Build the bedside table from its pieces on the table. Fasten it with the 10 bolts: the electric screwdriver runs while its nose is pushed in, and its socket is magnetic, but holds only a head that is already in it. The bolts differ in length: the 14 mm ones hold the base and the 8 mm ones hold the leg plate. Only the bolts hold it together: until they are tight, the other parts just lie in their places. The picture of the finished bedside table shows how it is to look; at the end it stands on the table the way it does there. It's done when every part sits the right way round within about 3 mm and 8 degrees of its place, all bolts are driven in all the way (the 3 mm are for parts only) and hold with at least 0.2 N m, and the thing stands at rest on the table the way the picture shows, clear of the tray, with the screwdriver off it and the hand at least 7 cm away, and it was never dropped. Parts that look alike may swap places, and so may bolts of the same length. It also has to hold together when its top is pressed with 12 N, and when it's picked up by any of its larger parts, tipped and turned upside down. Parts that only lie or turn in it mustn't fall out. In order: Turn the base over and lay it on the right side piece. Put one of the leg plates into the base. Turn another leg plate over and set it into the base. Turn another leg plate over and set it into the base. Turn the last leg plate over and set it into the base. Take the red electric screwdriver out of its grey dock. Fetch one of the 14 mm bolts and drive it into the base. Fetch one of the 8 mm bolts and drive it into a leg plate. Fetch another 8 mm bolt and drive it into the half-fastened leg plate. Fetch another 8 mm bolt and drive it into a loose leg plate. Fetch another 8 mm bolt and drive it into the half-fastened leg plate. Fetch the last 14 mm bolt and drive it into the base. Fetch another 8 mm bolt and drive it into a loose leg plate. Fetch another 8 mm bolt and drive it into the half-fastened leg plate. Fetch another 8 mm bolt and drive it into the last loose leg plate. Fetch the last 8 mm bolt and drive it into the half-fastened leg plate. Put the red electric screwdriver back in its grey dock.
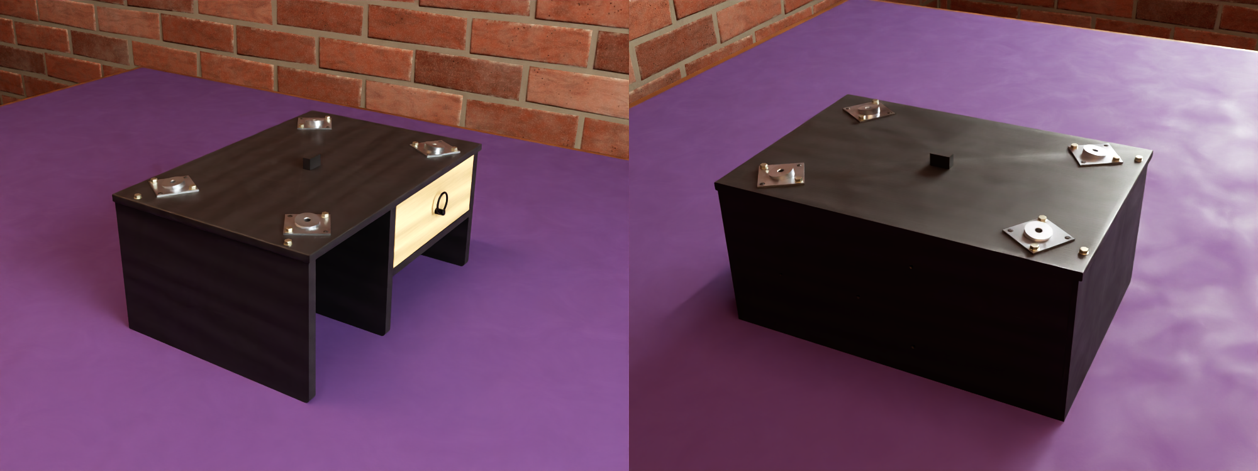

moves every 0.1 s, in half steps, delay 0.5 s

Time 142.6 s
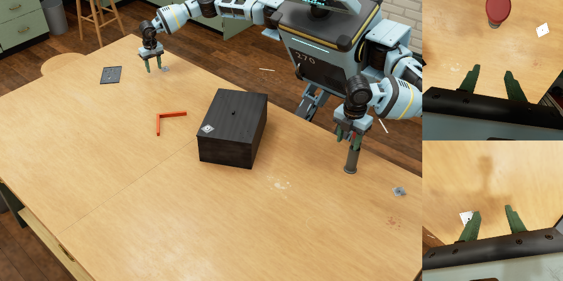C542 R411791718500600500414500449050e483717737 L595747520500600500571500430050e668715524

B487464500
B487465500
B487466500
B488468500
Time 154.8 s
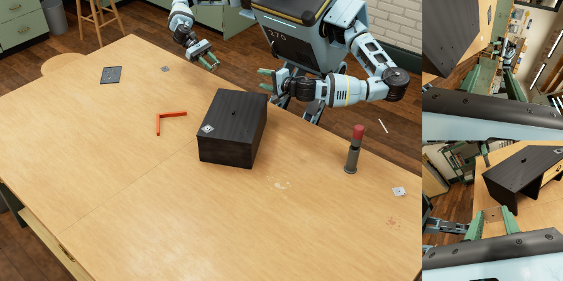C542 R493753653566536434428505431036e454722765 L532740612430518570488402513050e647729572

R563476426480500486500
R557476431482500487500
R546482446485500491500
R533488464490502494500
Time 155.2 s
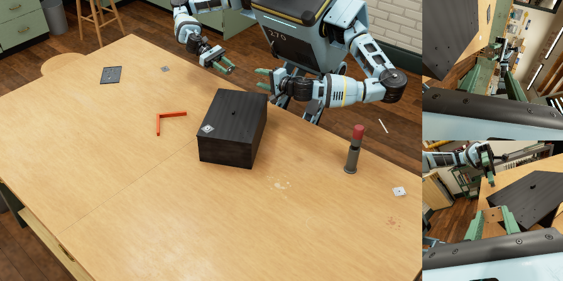C542 R509747636569519430429503430036e451730748 L531741613430517570488402512050e646730572

R516492481495502497500
R506496494
hold
hold
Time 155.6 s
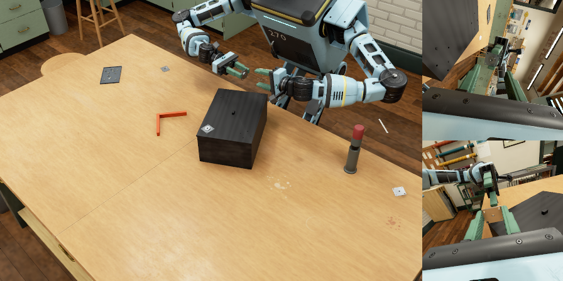C542 R522742621571503430430500429036e454740732 L531741613430517570488402512050e646730572

hold
hold
hold
hold
hold
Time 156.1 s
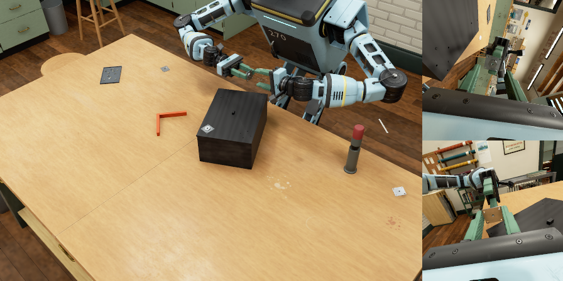C542 R524741619570500429429500430036e455742729 L531741613430517570488402513050e646730572

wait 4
L499500502
L495502504
L489504507e489496496
L483504513
L479504520
L478506522
L482506519500498500500
L487504513
L491502511
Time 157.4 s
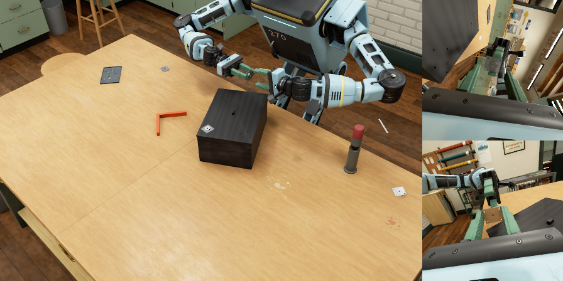C542 R524741619570500429429500430036e455742729 L528741615430517570488402513050e643730571

L491502507
hold
hold
L500500500500500500460
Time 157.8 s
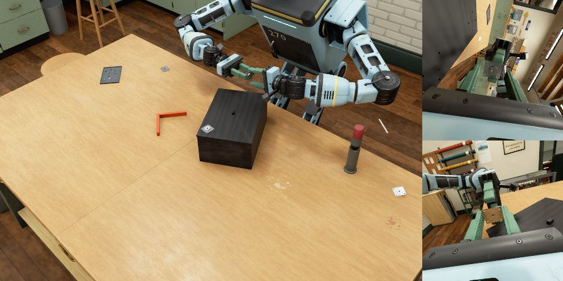C542 R524741619570500429429500430036e455742729 L524742619430517569488402512050e639731570

L500498500500500500460
L500500500500500500460
L500500500500500500490
L500500500500500500490
L500500500500500500490
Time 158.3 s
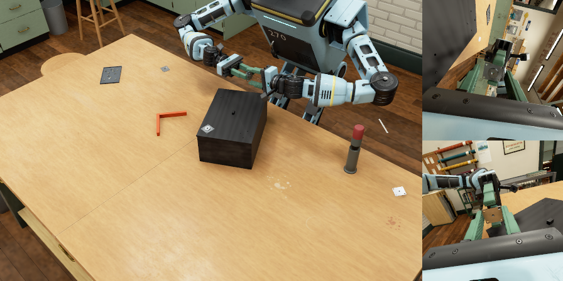C542 R524741619570500429429500430036e455742729 L523743620430517569488402512050e638731570

hold
hold
hold
hold
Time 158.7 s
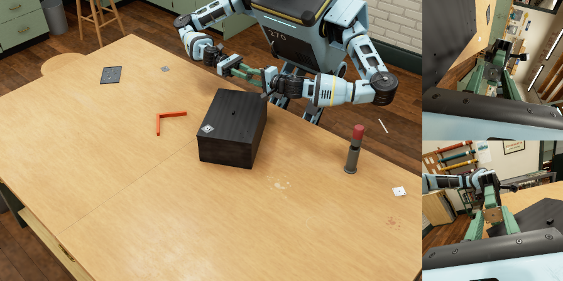C542 R524741619570500429429500430036e455742729 L523743620430517569488402512036e638731570

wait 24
R500500500500500500514
R500500500500500500512
hold
hold
hold
R495500504e499496506 L503498495
R488500512 L509498485495502497500
R476502525502500501500 L515498463483502493500
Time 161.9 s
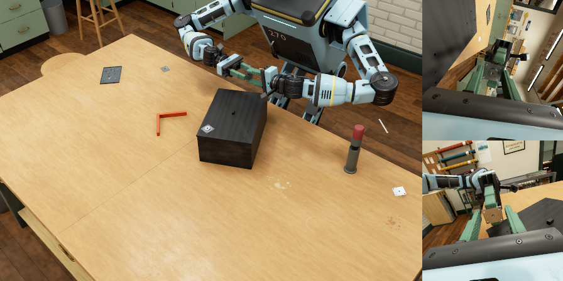C542 R524741619570500429429500430048e455742729 L523743620430517569488402512036e638731570

R464506537505500503505 L517498440471504485500
R450510549509500508500 L510500420458506477500
R441516560516500512497 L501504405446508473500
R435518571523500516500e484424574 L493506398444512469500
R432520576527500521500 L484506398443514466500
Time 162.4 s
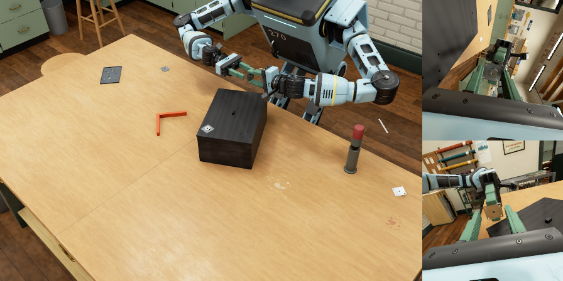C542 R521741621570501429429500430048e455741733 L525742616431523568485403518036e640728570

R431522578527500521500 L479506399442514465500
R428526578528500519500 L473506400443516464500e402438500
R428528578530502520500 L469514400445520463500
R426528577529502522500 L468522404446520461500
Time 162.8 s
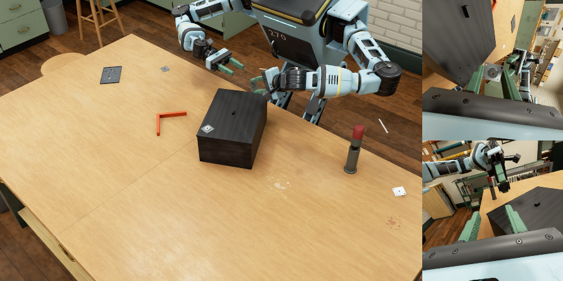C542 R509745634569515430428502430050e452730748 L526743596443559558471420552036e634716567

R425528579527500521500e520468556 L473532412451520462500
R424528581527502521500 L478540424456520465500
R425530579528502524500 L484546444467516473500
R427532576529502522500 L492552467481510482500
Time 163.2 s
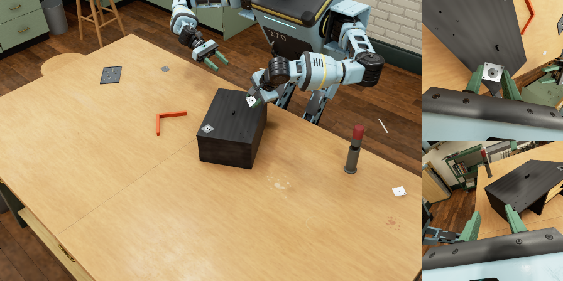C542 R493750652564540435427506432050e453719764 L521745573469590532463458583036e613705567

R426528574529504522500 L495534485491504492500
R425528579526504522500 L498520496
R424530581526502522500 L498510499
R424532581528502524500 L499504502
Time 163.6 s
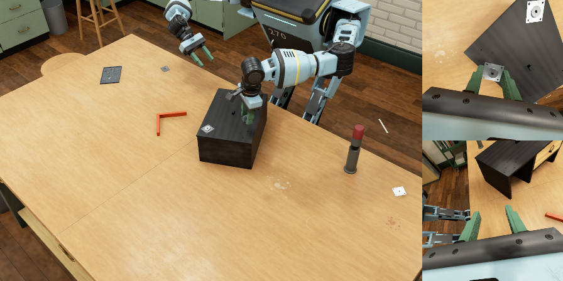C542 R477756669555562444425507434050e458713776 L516753557496600504469495595036e593700573

R424534581528504524500
R424536581526504522500
R427540580526504522500
R429542581526504522500
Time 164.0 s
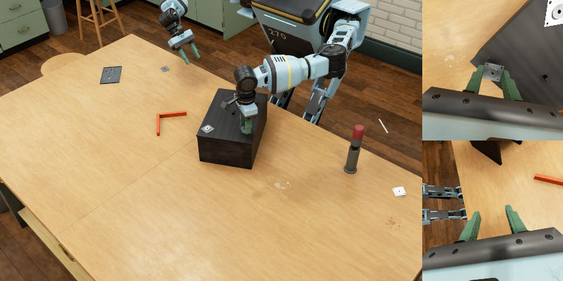C542 R461762687542580457422508438050e462712783 L516758554500600500470500595036e590701574

R431542578525504524500
R430544575525504524500
R434548568525504524500
R443554561523504520500
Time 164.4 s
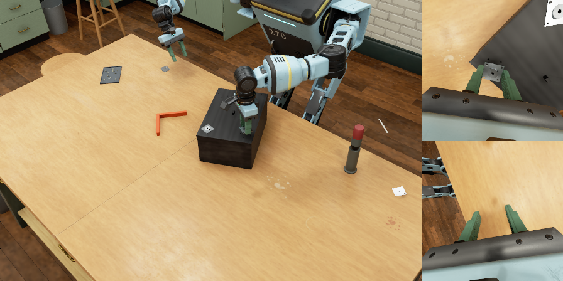C542 R444770705526593473418506443050e465712788 L516758555500600500470500595036e590702574

R460552544516504516500
R475546527510502511500
R488532512506500506500
R496518502
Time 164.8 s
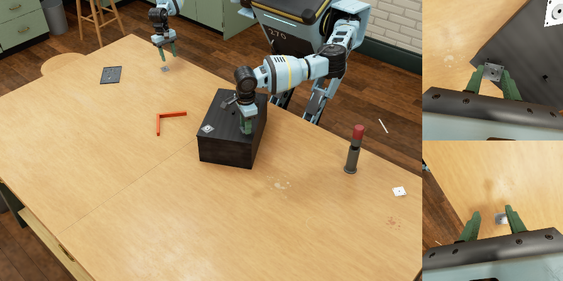C542 R429780721508599491416502446050e466713790 L516758555500600500470500595036e590702574

hold
R501502498
hold
hold
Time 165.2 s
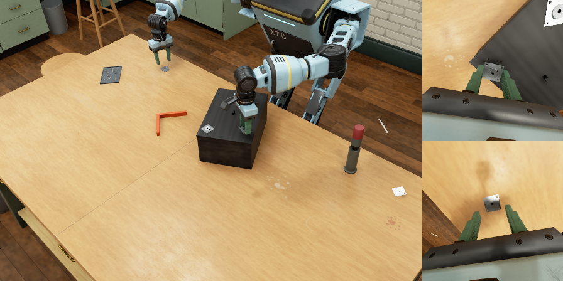C542 R423790728500600500415500448050e466714789 L516758555500600500470500595036e590702574

hold
hold
hold
hold
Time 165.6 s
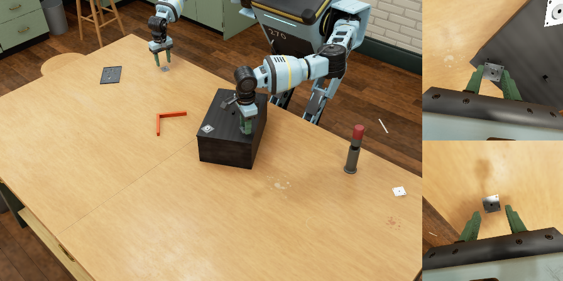C542 R423791728500600500415500448050e466715789 L516758555500600500470500595036e590702574

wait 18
R500502500
R500508500 L498504499
R503516499 L498510499
R504524500 L498516499
R503526502 L499516502
R502524501 L499516502
R500520500 L499516502
R500514500 L500514500
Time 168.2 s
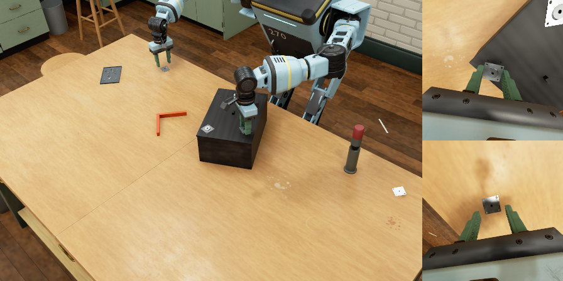C542 R423793728500600500415500448050e465715788 L515759554500600500470500595036e590702574

R500508500 L500508500
R500504500 L500506500
hold
hold
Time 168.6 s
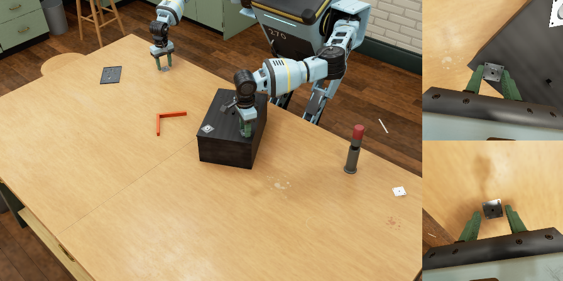C542 R424798728500600500415500448050e465716788 L515762555500600500470500595036e590704574

R500502500500500500460
R500502500500500500460
R500502500500500500460
R500502500500500500490
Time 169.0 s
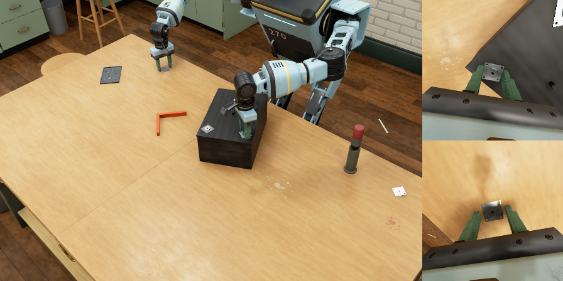C542 R424799728500600500415500448050e465716787 L515764555500600500470500595036e589705574

R500502500500500500490
R500502500500500500490
hold
hold
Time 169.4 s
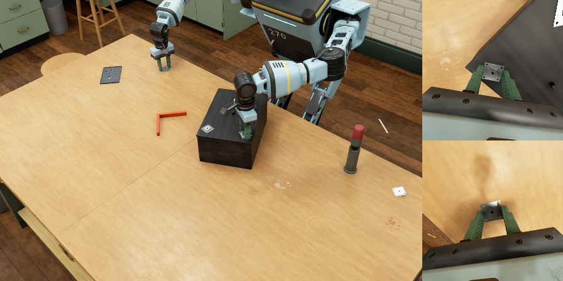C542 R424799728500600500415500448036e465716787 L515764555500600500470500595036e589705574

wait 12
L500502500
hold
L500504500
hold
hold
hold
hold
hold
hold
hold
hold
hold
hold
L500504500500500500514
L500504500500500500509
hold
hold
hold
hold
hold
hold
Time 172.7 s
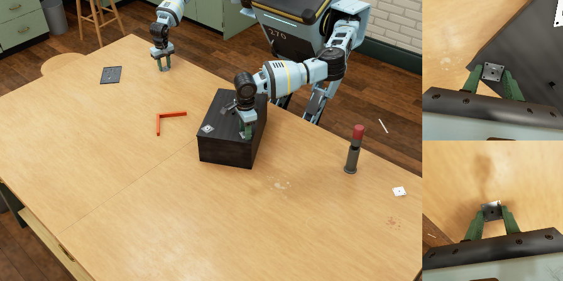C542 R424799728500600500415500448036e465716787 L515764555500600500470500595045e590705573

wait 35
R500498500 L498498499
R500490500 L498492499500500500505
R503476495498500499500 L500478504503500502500
R510462487495500497500 L505466512509498508500
R522450474491498492500 L511460525521492519500
R540444456486498485500 L517458542532488528500
R554442441481496482500 L524462554542486534500
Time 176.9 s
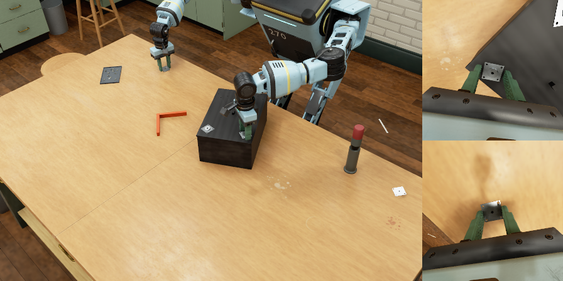C542 R424798728500600500415500448036e465716788 L515763555500600500470500595049e589704574

R563446433480496479500 L531466562548484537500
R568452429478496478500 L534470564551484540500
R568456424476494479500 L535472567554484539500
R568460424476496479500 L534476569555486537500e601542502
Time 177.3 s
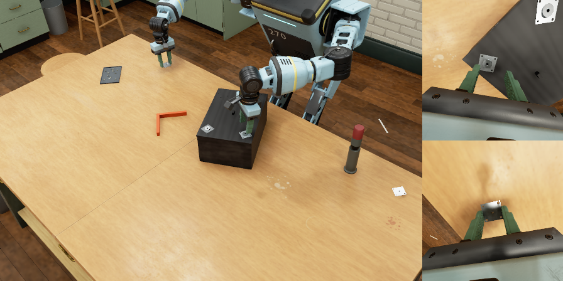C542 R429788722506600493415502447036e466714789 L517755560486598514467482593050e599704570

R567462426476496479500 L535478570556488535500
R568462424476496479500 L534480572556490535500
R572466422477496480500 L531484574557492534500
R574468418476496479500 L526482574557494534500
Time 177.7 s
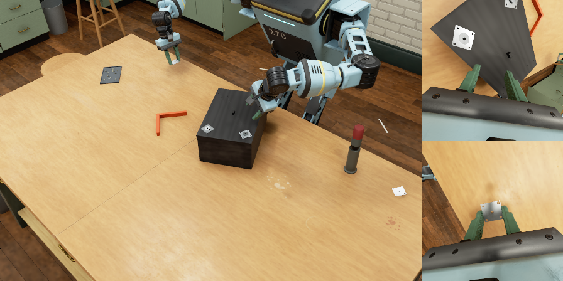C542 R443777707522595477418505443036e465714788 L524748574457579544468441574050e622712567

R574468418476496479500e482502471 L522482573560496533500
R570466421475496480500 L514480571556498531500
R569466422475496480500 L505480566551498528500
R571468423475498480500 L495482555541498522500
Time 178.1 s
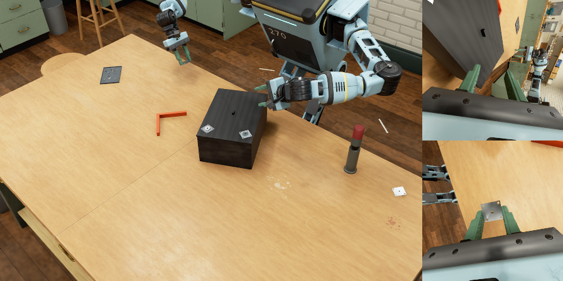C542 R459768690537585462421508440036e462714784 L531744590436542565483410541050e641722570

R571464423475498480500 L487486546529500515500
R569464422475498480500e481514454 L484492530514500508500e484522500
R568468424475498480500 L488496516
R567466426475498480500 L494498506
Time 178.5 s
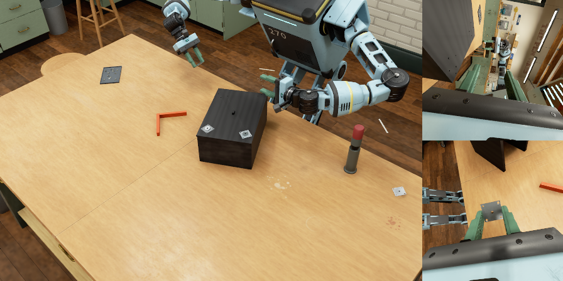C542 R475761672551570449424508435036e458716776 L534739606430497571505400501050e649733574

R569464427473498482500
R570464425473498482500
R569468422475500480500e492536428
R570466421475500480500
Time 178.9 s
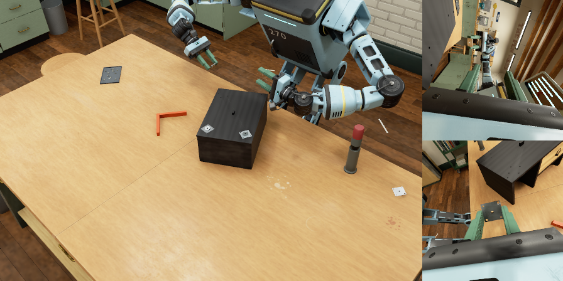C542 R491753655561551439426507433036e454720766 L531737613430483570512401488050e646739575

R571464423473500482500
R567466430475500483500
R561470436477500484500
R546474453482500487500
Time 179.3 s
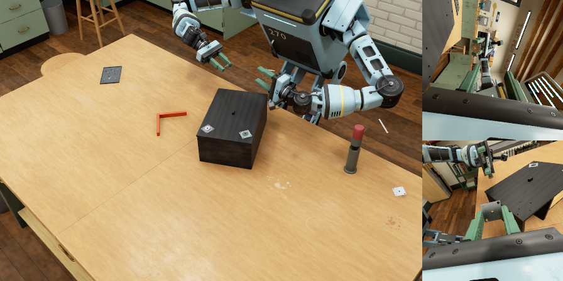C542 R506746639568529432428504430036e452727751 L531737613430483570512401488050e646739575

R528482472489502491500
R513492487493502496500
R503498495
hold
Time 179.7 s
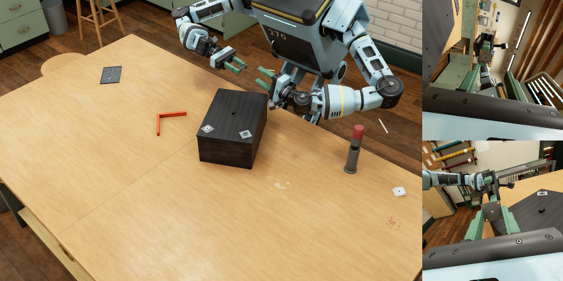C542 R521738623571507430429501429036e454738734 L531737613430483570512401488050e646739575

R500500500
hold
hold
hold
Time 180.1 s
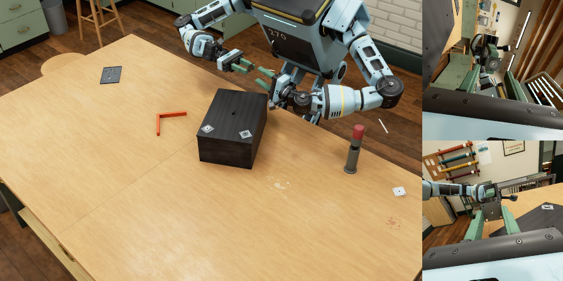C542 R525736619570500429429500430036e456743729 L531737613430483570512401488050e646739575

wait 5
L496498502502500501500
L491496507
L483494513
L480492518502502501500
L479492520
L480494518
L484494516
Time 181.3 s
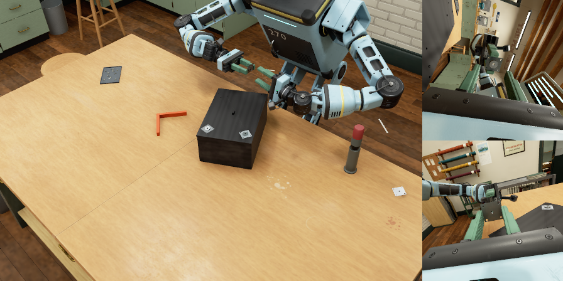C542 R525736619570500429429500430036e456742729 L531737614430483570512402487050e645739575

L488496512
L492498509
L494498506
L496498502
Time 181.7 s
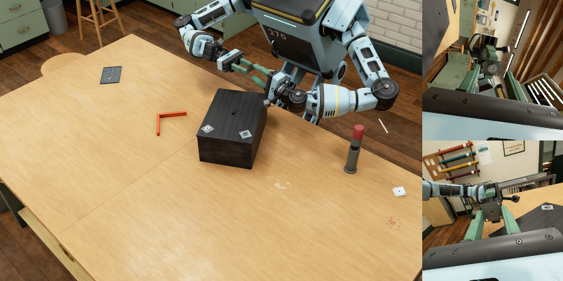C542 R525736619570500429429500430036e456742729 L526735617431482570512402487050e640741574

hold
hold
L500500500502500501460
L500500500502500501460
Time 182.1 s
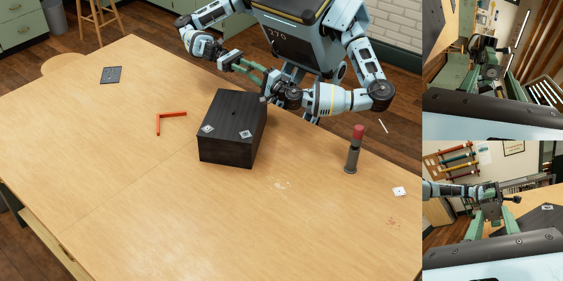C542 R525736619570500429429500430036e456742729 L524734620431482570512402487050e638742574

L500500500500500500460
L500498500499500502490
L500498500499500502490
L500498500500500500490
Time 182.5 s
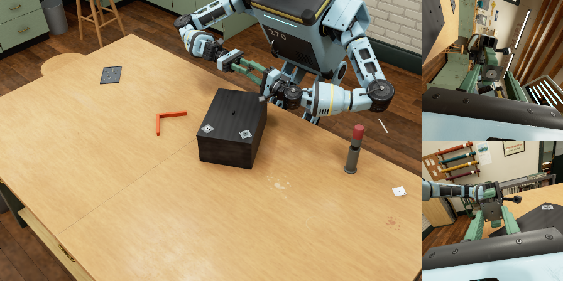C542 R525736619570500429429500430036e456742729 L523734620431481570513402486045e638742574

hold
hold
hold
hold
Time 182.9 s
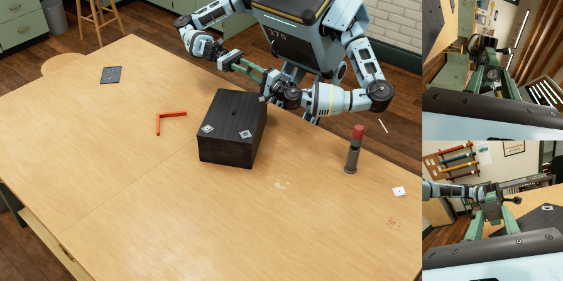C542 R525735619570500429429499430036e456743729 L523734620431481570513402486036e638742574

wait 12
R500502500502500501514
R500502500502500501512
hold
hold
R496500502 L501502498
R491500507 L505502496498500499500
R486500512 L510504492493500500500
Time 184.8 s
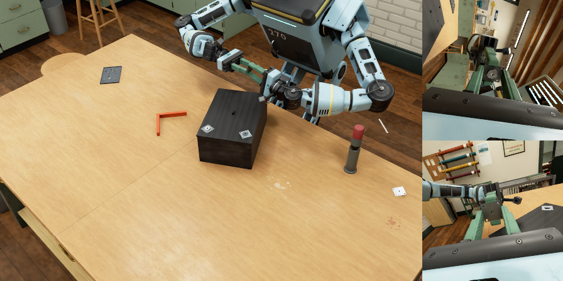C542 R525735619570500429429500430044e456742729 L523734620431481570513402486036e638742574

R476500525 L512508488483500501500
R461500538 L510512487470498499500
R450500549 L507516492454498499500
R443498557e504500572 L506518494443500499500
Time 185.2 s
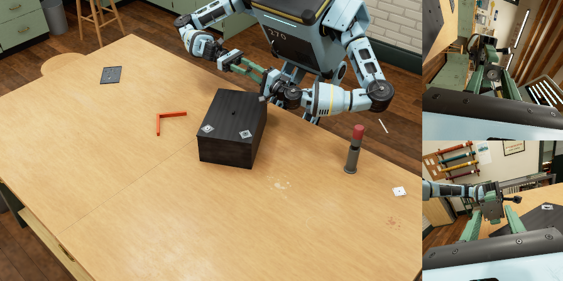C542 R524736619570500429429500430048e456742730 L524734620431481570513402486036e638742574

R441500560 L504520493436504499500
R446502556 L504520493434508498500
R459502541 L504520493437512497500
R475500522 L502520492438516496500
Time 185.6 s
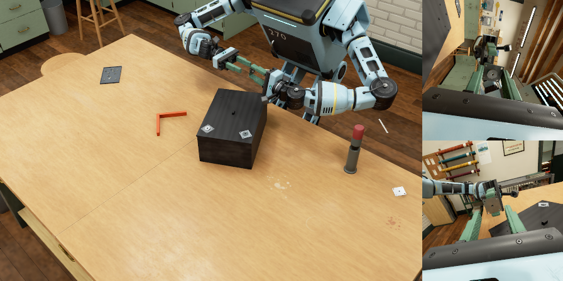C542 R517736626570500429429500430048e456744740 L526736617431494572513401504036e641735572

R490502508 L502520492438520496500e469444489
L502518492439522494500
L505518491440526492500
L505518491442530491500
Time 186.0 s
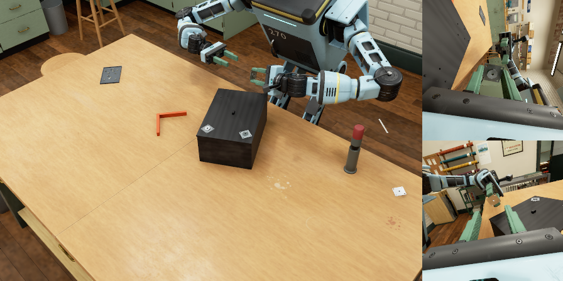C542 R505736638570501429429500430048e457743755 L527741616434529569514414549036e639722569

L505518491446532489500
L506516490447536487500
L506516490449538484500
L508514491451538480500
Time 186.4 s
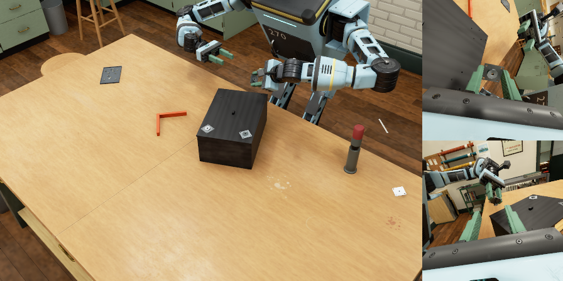C542 R503736640570500429429500430048e457743756 L527745614445561557521444580036e632711567

L508514491454542480500e433456511
L507512492458542477500
L507514492460540477500
L507518492467536478500
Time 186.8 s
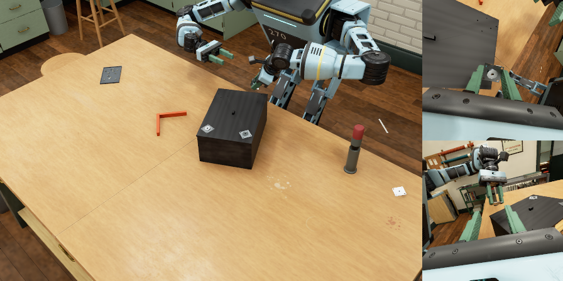C542 R503736640570500429429500430048e457743756 L529749611464585538541478589036e620703567

L506522494480524483500
L505524496487514490500
L501520498
L500514500498502499500
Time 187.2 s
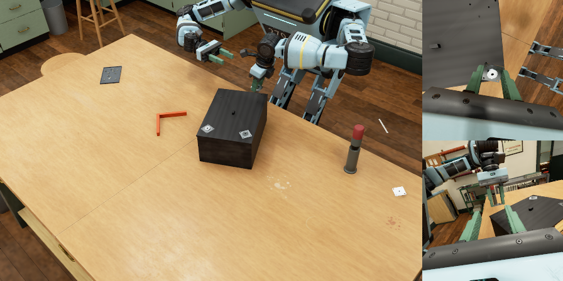C542 R503736640570500429429500430048e458742756 L530752609488598514565497576036e605695570

L499508502
hold
hold
hold
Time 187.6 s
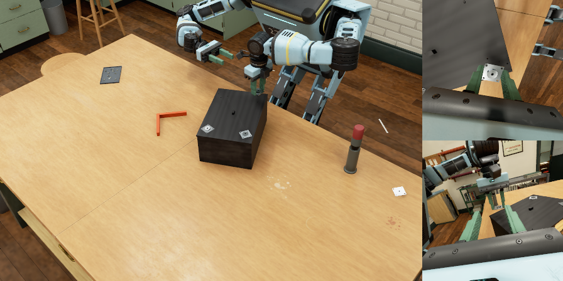C542 R503736640570500429429500430048e458742756 L531756608500600500577500564036e599695572

hold
hold
hold
hold
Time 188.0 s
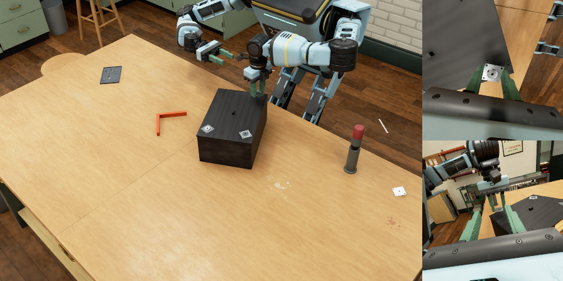C542 R503736640570500429429500430048e458742756 L531758608500600500577500564036e598695572

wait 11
L500502500
L500506500
L501512498
L501516498
L500518500
L500516500
L500512500
L500510500
L500508500
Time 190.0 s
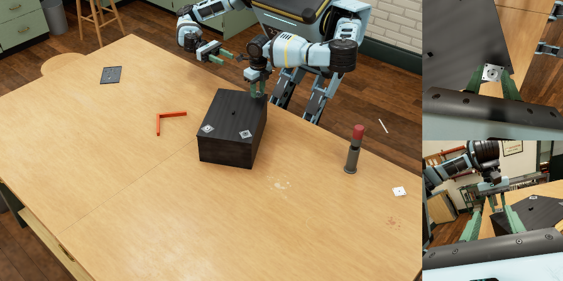C542 R503736640570500429429500430048e458742756 L531760608500600500577500564036e598697572

L500506500
L500504500
hold
hold
